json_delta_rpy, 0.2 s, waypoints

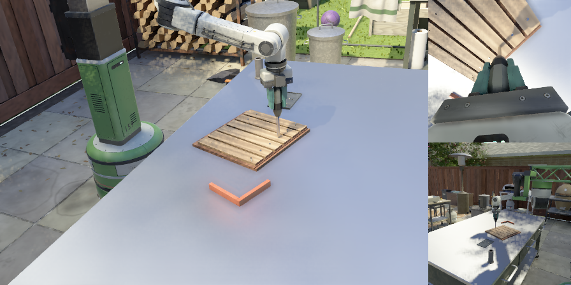R 858 -248 911, 0 0 -100, 78 62 0, 31. Base. Camera 1340 -1515 1559, -44 75 -50, 89 45 -10

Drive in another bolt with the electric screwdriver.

{"arm": {"position": {"x": 8.0, "y": 25.4, "z": 14.0}, "rotation": {"roll": 0.1, "pitch": -0.1, "yaw": 0.5}, "grip": 0.00}, "base": {"forward": 0.6, "left": 0.1, "turn_left": 0.0}}
